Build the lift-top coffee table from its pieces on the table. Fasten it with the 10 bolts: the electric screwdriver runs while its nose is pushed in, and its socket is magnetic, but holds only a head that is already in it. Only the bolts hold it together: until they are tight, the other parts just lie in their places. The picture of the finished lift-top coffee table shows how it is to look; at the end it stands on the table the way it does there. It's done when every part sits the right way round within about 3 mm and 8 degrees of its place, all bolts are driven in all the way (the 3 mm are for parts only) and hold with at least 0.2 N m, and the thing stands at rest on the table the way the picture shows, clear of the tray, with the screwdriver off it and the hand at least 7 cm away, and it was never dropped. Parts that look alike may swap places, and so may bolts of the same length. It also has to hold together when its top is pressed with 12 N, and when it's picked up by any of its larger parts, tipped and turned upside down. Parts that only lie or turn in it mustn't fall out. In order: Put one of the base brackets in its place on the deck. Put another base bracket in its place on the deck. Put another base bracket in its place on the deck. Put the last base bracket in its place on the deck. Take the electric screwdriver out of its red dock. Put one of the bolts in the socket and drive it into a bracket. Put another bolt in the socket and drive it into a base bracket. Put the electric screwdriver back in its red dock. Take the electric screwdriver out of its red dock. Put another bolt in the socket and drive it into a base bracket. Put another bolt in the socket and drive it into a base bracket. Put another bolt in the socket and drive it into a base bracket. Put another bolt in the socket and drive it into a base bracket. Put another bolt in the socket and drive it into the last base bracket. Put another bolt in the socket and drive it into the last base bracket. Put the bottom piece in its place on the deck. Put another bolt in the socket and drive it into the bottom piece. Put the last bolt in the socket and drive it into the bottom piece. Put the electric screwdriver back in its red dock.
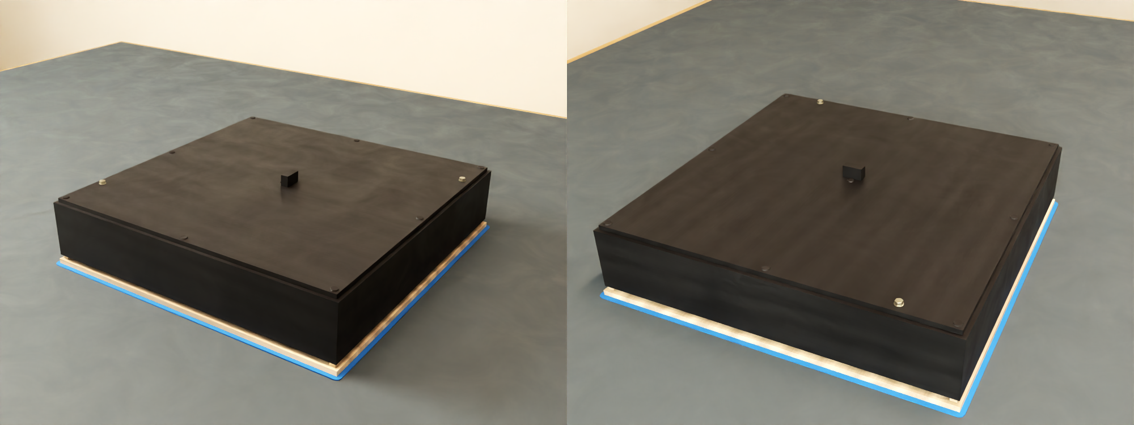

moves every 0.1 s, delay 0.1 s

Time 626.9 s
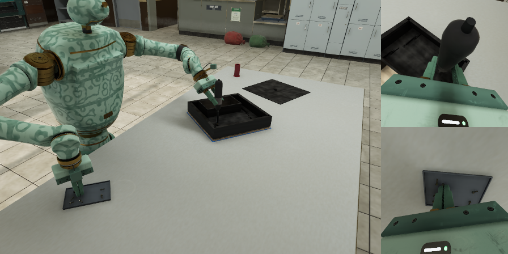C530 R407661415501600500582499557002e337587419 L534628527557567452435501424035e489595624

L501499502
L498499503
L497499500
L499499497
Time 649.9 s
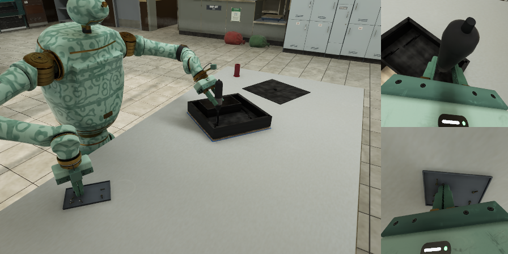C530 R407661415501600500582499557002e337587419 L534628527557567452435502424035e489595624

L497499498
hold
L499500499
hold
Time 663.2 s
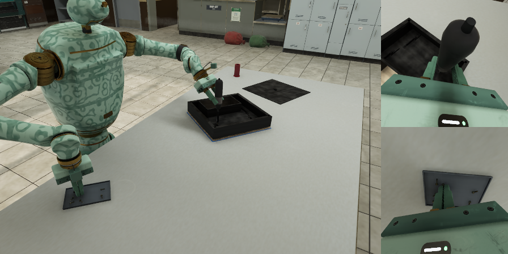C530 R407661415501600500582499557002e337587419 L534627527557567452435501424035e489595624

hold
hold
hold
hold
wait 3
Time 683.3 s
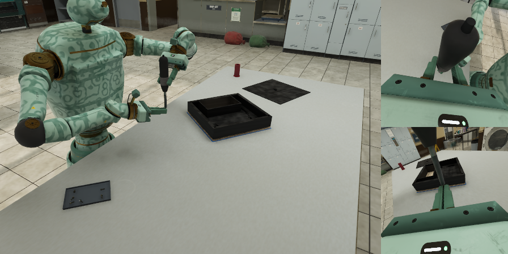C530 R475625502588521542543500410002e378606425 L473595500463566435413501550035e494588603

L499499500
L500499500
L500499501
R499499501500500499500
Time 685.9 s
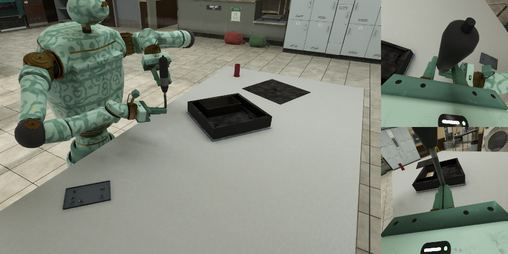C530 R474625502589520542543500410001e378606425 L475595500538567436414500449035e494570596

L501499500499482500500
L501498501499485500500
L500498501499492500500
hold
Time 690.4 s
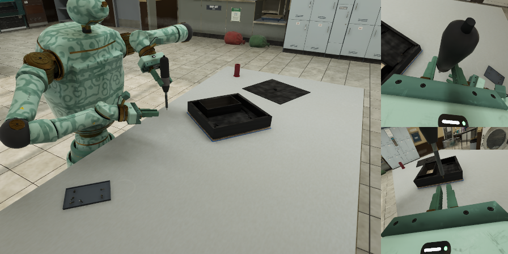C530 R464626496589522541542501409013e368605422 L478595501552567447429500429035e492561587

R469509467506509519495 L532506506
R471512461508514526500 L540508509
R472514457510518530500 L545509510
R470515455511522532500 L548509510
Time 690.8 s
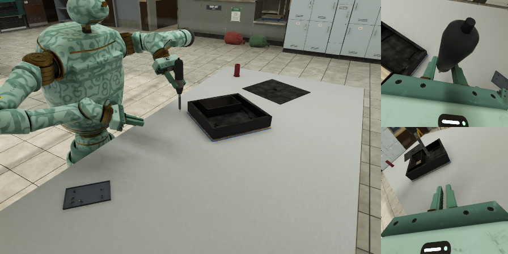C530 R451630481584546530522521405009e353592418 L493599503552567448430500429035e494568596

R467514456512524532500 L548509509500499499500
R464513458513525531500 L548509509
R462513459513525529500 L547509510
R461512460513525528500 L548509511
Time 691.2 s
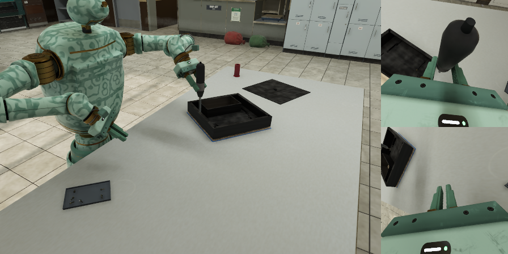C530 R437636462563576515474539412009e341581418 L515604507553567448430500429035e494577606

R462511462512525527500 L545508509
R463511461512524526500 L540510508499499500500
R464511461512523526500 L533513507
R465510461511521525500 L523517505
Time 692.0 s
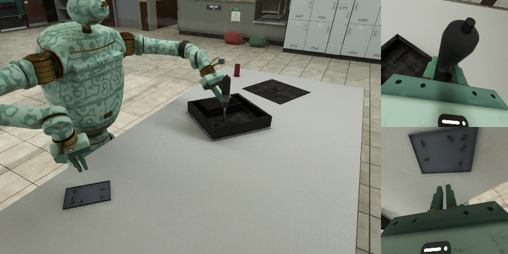C530 R407646428506598521408514463009e331579421 L540620512554567448431500428035e493587611

R485512482501507511500 L498515500
R490508489500504507500 L499508500
R494506495500502505500 L499503500
R497502498
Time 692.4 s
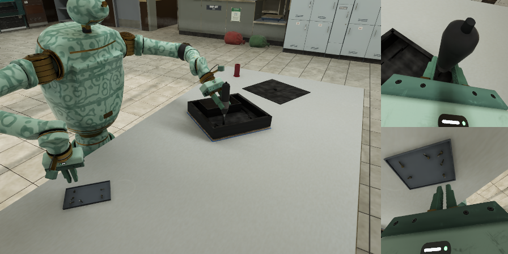C530 R401651422494597524404501472009e334578420 L540626511554567448431500428035e493590611

hold
R499499500
hold
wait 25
R500501501501500500500 L500499501
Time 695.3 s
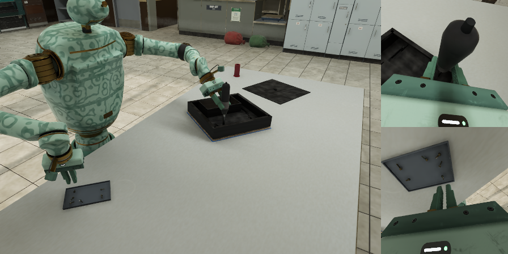C530 R401652421493597523404499473009e335579419 L540626512554567448431500428035e493590611

R499504501504500501500 L500501500
R499508501506499501500 L500503500
R500512501506499501500 L500503500
R499514501505499501500 L500501500
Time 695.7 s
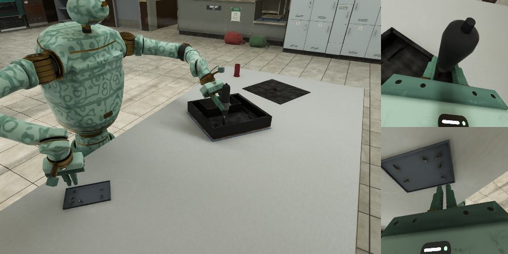C530 R401654422491595530404500472009e337579419 L540627511554567448431500428035e493591611

R499513501 L500500500
R499510501501500500500
R499505500 L499499501
R500502500
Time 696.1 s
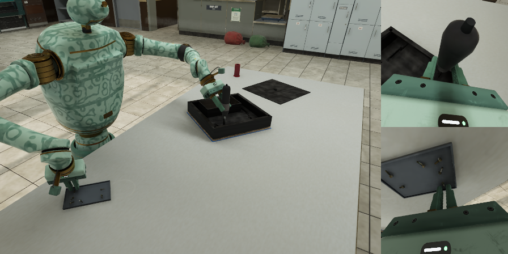C530 R401660422490594533404500471009e340580418 L540628511554567448431500428035e493591610

L499498500
R499499500500500500503
R499499500500500500503 L500498501
R499499501500500500495
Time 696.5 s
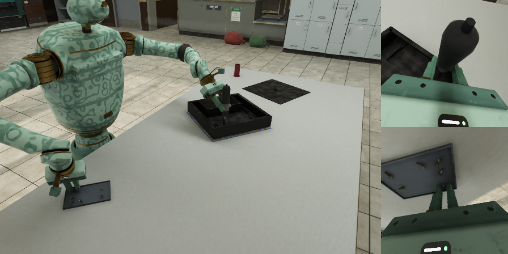C530 R401660422490594534404500471012e340581418 L540628511554567448431500428035e493591610

L498498501
R500499499499500500500
R500499498 L499498499
R500500498494500498500 L500499499
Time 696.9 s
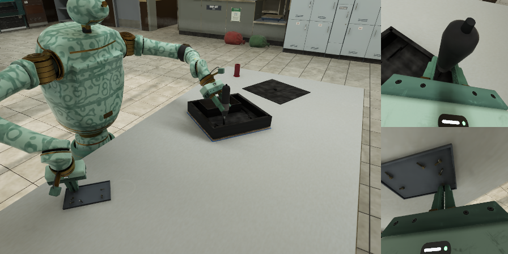C530 R401660421490594533404500472005e340581418 L540628511554567448431500428035e493591611

R501501497486500496500 L500498502
R501501497480500494500
R500501498479500493500 L497498500
R500500499484500495500 L498499499
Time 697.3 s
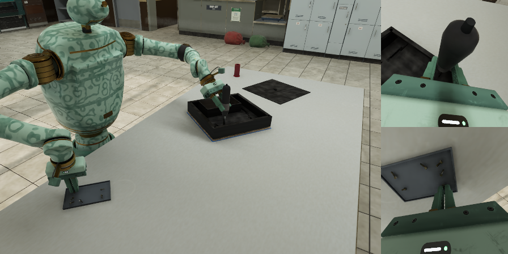C530 R401661420496599511404500471005e336580419 L540628512554567448431500428035e493591611

R500500500493500497500 L501499500
R499501501498500499500
R499502501 L498498502
hold
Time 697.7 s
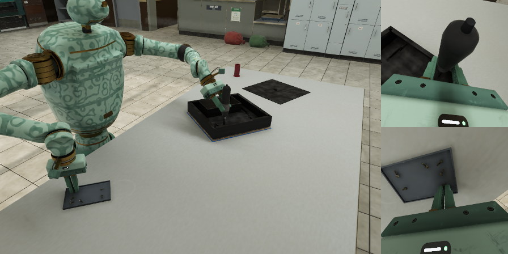C530 R401661420500600500404500471005e333580420 L540628511553567448431500428035e493592610

L499499500
R499501500501500500495
L500499500
R499501500500500500500 L499499500
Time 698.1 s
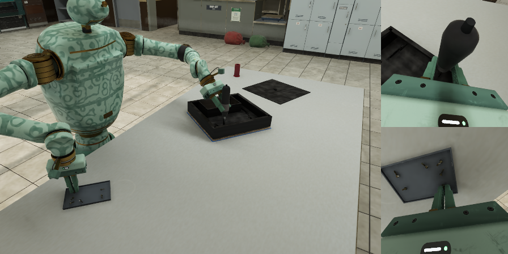C530 R401661420500600501404500471005e333580420 L540629511554567448431500428035e493592610

hold
hold
hold
hold
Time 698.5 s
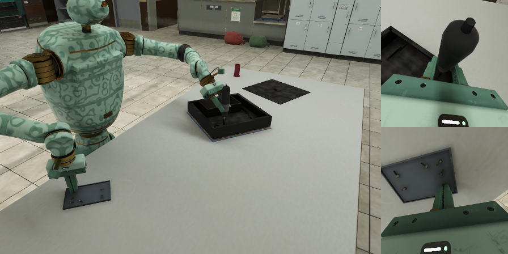C530 R401661420500600501404500471002e333580420 L540629511554567448431500428035e493592610

hold
hold
hold
hold
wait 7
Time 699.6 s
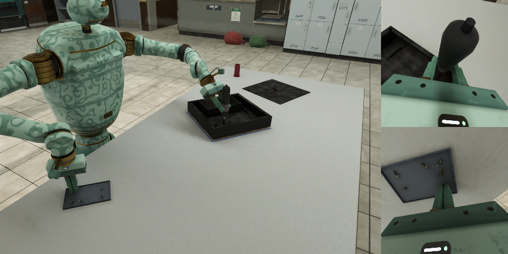C530 R401661420500600501404500471002e333580420 L540629511554567448431500428035e493592610

hold
L500501501
L500504501
L499506500
L499506500
L500507500
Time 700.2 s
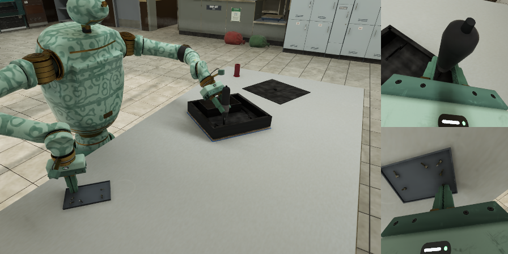C530 R401661420500600501404500471002e333580420 L540630511554566448431500428035e492593610

hold
L500505500
L500506500
hold
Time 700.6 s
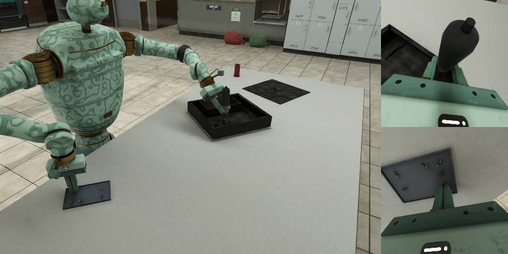C530 R401661420500600501404500471002e333580420 L540631511554566448431500428035e492593610

hold
L500506500
hold
L500506500
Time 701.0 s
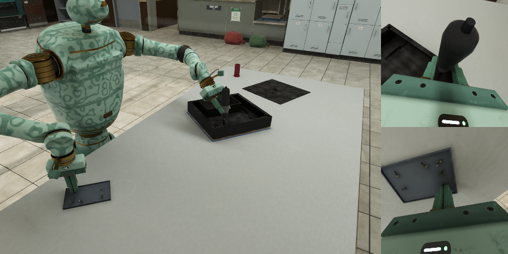C530 R401661420500600501404500471002e333580420 L540631511554566448431500428035e492593611

hold
L500507500
hold
hold
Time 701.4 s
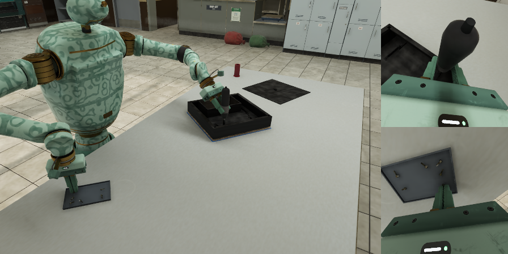C530 R401661420500600501404500471002e333580420 L540631512554566448431500428035e492593611

hold
hold
hold
hold
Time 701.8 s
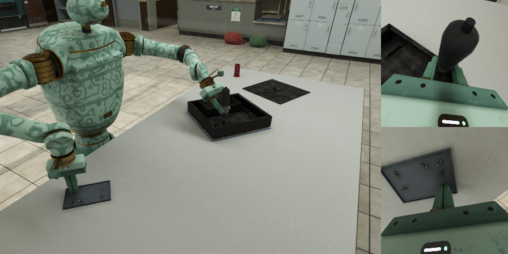C530 R401661420500600501404500471002e333580420 L540631512554566448431500428035e492594611

L500507500
hold
hold
hold
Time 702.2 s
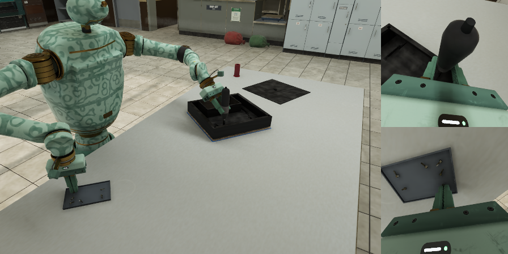C530 R401661420500600501404500471002e333580420 L540631512554566448431500428035e492594611

hold
hold
L500507500
hold
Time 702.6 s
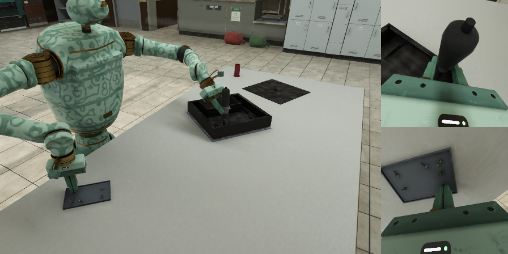C530 R401661420500600501404500471002e333580420 L540631511554566448431500428035e492594611

hold
hold
hold
L500507500
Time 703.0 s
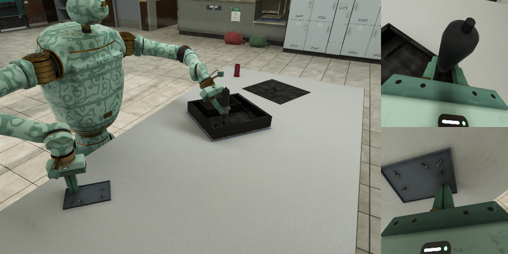C530 R401661420500600501404500471002e333580420 L540632512554566448431500428035e492594611

hold
hold
hold
hold
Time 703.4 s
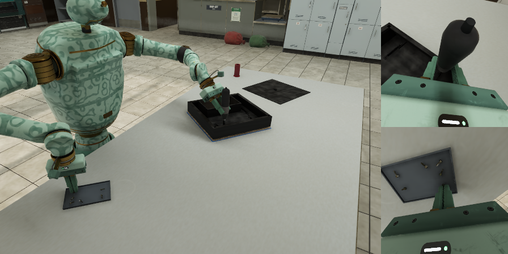C530 R401661420500600501404500471002e333580420 L540632511554566448431500427035e492594610

hold
Le481563489
hold
hold
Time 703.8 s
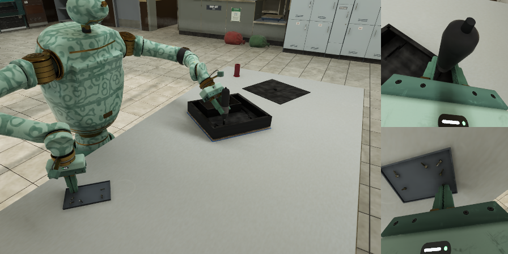C530 R401661420500600501404500471002e333581420 L540631511554567449430502428035e491600609

hold
hold
hold
hold
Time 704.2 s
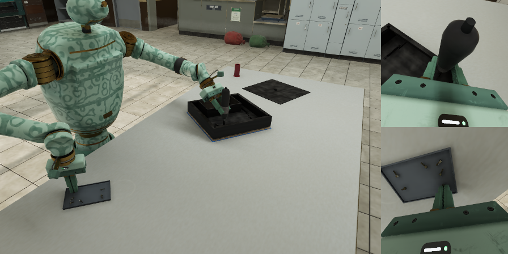C530 R401661420500600501404500471002e333581420 L540632512554566448431500428035e487609608

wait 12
R501501500
hold
hold
hold
hold
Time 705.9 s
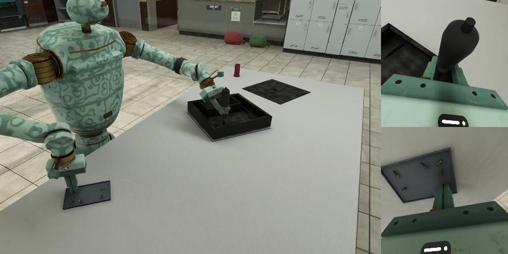C530 R401661420500600501404500471002e333581420 L540632512554566448431500428035e487609608

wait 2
R501500500 L500506500
R501498500 L500504500
R502493502500499499500 L500501500
R504486505501497497500 L500497501
R508482511502493494500 L500492501
R515479519503489491500 L500484501
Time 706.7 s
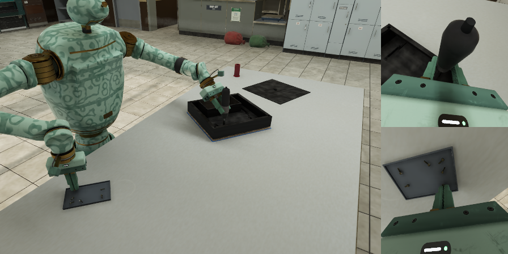C530 R402658421502600501405502469002e331580421 L540631511554566448431500428035e488609608

R521478527503484486500 L499472500
R527480535503480481500 L498467500
R531484540502477478500 L494467499501502500500
R533486543500475476500 L488468498503506501500
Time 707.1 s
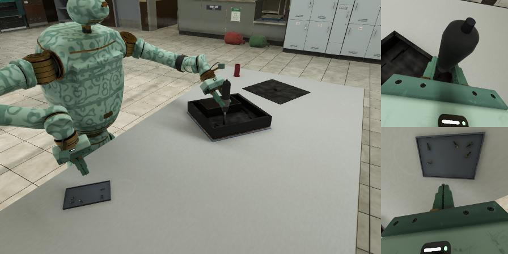C530 R411649432521597508417522449002e328579422 L540621511554567448431500428035e490604607

R533486544498475474500 L479470496505511502500
R534485544495475473500 L469474494506517503500
R534486544493476472500e512501496 L460480493507522504500
R534486544492477471500 L455484492507526504500
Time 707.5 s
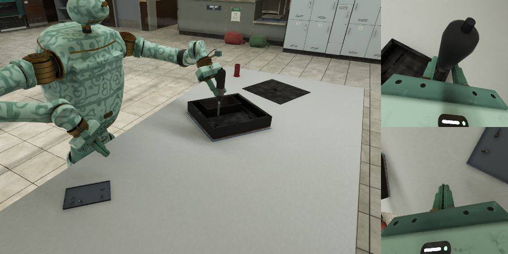C530 R424644449547587516449542425002e330580421 L533610510545571446422502437035e492597605

R534484545491477470500 L451485491505529504500
R532484544490479471500 L451487492503529504500
R532484545488480470500e531519495 L451485492501529503500
R531483546487482468500 L449484492498530503500
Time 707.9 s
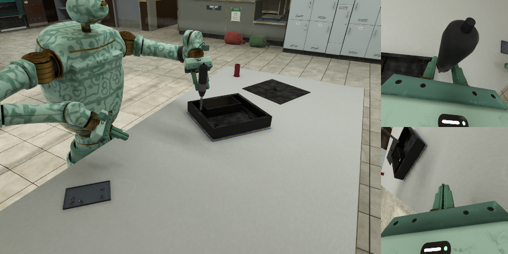C530 R441636470574561529503540408002e340583419 L511602506515578439403501478035e493591604

R530483544488485470500 L449484492496530503500
R530484540489488473500 L449483492493529503500
R531486535491491477500 L453484492492527502500
R531489529494495484500 L460487494491523502500
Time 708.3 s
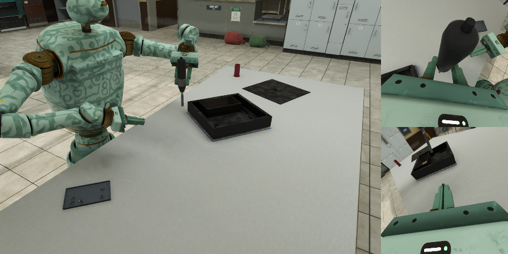C530 R455630489586532539537512408002e354597419 L489596502484575436402498522035e493592600

R530492523497498491500 L468490496492518502500
R529495518499499496500 L478492498494512501500
R524497513 L487495498496506501500
R518498509 L494498499
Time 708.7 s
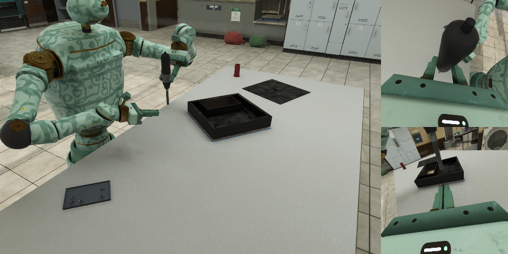C530 R468626499588520542543501410002e370606423 L475591500465567435412501548035e492595597

R512498507
R507498504 L500499501500500500500
R503499501
L499500501
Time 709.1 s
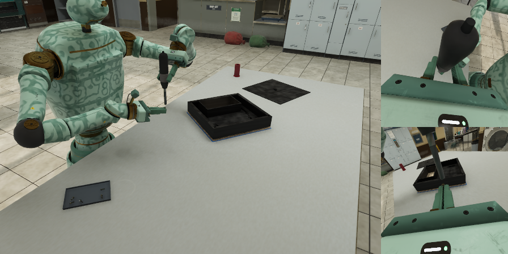C530 R474625502588520542543501410002e377606425 L473591500463566435413501550035e492595596

hold
hold
L500499501
hold
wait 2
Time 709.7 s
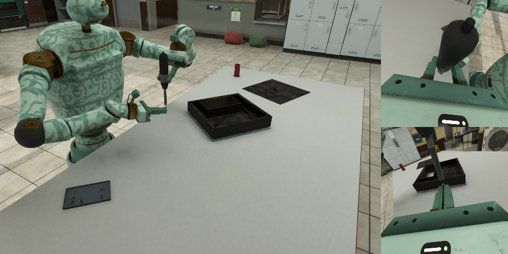C530 R474625502588520542543501410002e377606425 L473592500463566435413501549035e492596597

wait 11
L499500501
L499503501
L499505501
R499499501 L499504501
L499502500
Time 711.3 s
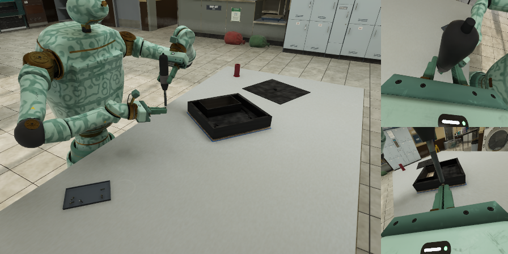C530 R474625502588520542543501410002e377606425 L473593500463566435413501549035e492597597

L499501500
hold
L500499501
L500499502
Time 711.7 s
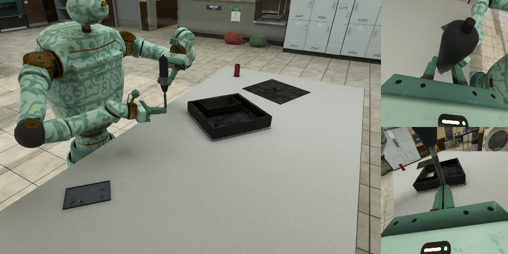C530 R474625502588520542543501410002e377606425 L473595500463566435413500549035e492598597

L499499501
L498499500
L499499500
L500499500
